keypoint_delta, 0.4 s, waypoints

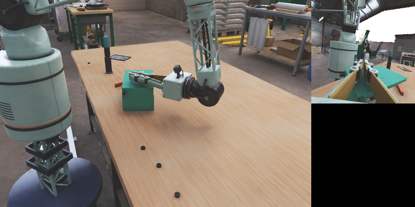R -90 384 995, -89 -2 46, 46 0 89, 6. Base. Camera 538, 0 46 89, 100 0 0

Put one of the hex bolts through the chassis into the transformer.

R497502502498500496502500504 B500500500
